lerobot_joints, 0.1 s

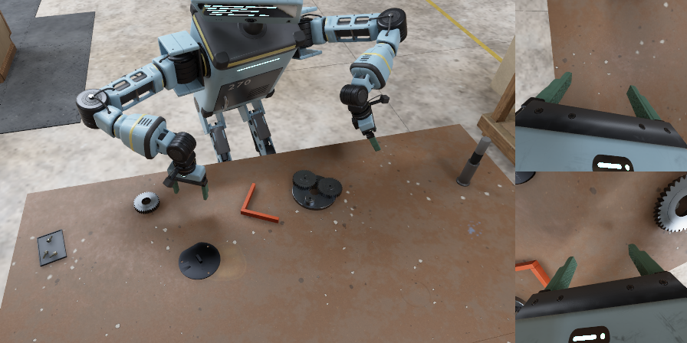R joints 121 79 -100 122 -95 81 -93, 409 -384 66, 0 0 -100, -69 -72 0, 95. L joints 143 42 -124 115 -106 85 -49, 520 294 115, 27 43 -86, 85 -53 1, 101. Torso joints 356. Base. Camera 1276 -578 1078, -61 31 -73, 47 88 -1
{"right_j1.pos": 121.0, "right_j2.pos": 78.6, "right_j3.pos": -100.2, "right_j4.pos": 121.9, "right_j5.pos": -95.4, "right_j6.pos": 81.2, "right_j7.pos": -92.7, "right_grip.pos": 86, "left_j1.pos": 143.4, "left_j2.pos": 41.6, "left_j3.pos": -124.3, "left_j4.pos": 115.2, "left_j5.pos": -106.4, "left_j6.pos": 85.3, "left_j7.pos": -48.6, "left_grip.pos": 92, "t1.pos": 355.7, "forward.pos": 0.0, "left.pos": 0.0, "turn_left.pos": 0.0}

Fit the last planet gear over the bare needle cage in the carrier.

{"right_j1.pos": 119.9, "right_j2.pos": 86.8, "right_j3.pos": -99.3, "right_j4.pos": 122.4, "right_j5.pos": -95.7, "right_j6.pos": 81.4, "right_j7.pos": -100.4, "right_grip.pos": 88, "left_j1.pos": 143.4, "left_j2.pos": 41.6, "left_j3.pos": -124.3, "left_j4.pos": 115.1, "left_j5.pos": -106.3, "left_j6.pos": 85.3, "left_j7.pos": -48.8, "left_grip.pos": 92, "t1.pos": 355.7, "forward.pos": 0.0, "left.pos": 0.0, "turn_left.pos": 0.0}
